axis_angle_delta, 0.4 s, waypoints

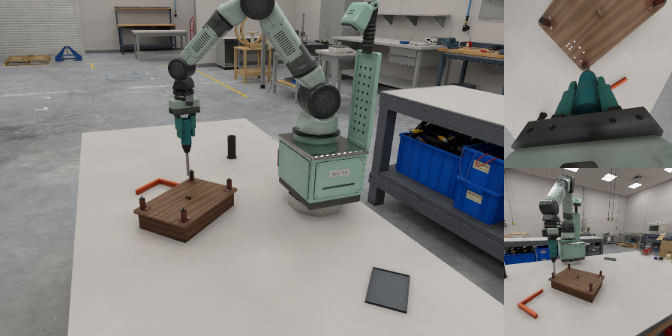R 417 -204 252, 0 0 -100, 98 19 0, 36. Camera 673 1123 659, -33 -87 -37, -94 35 1

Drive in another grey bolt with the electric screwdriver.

position: 0.0 0.1 -0.9; gripper: 0.0
